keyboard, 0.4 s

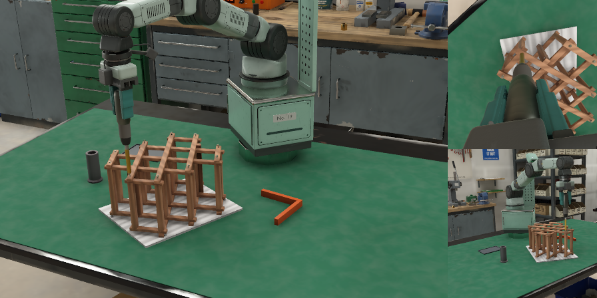R -267 547 1523, 0 100 -1, -61 1 79, 34. Camera 896, -1 40 92, 100 3 0

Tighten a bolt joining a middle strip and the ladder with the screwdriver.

> f6 x34
